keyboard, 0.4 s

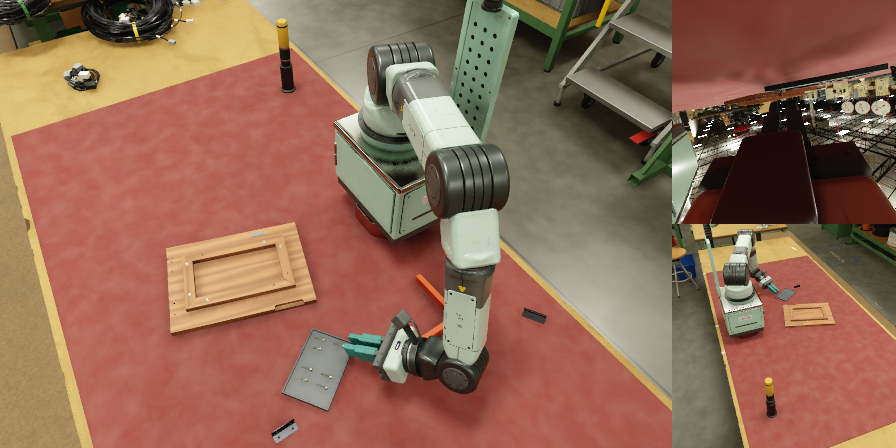R 26 890 456, -81 44 39, -43 0 -90, 13. Camera 1690, -1 76 65, 100 1 0

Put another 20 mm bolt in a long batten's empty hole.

> a21 f1 w8 i2 q1 l1
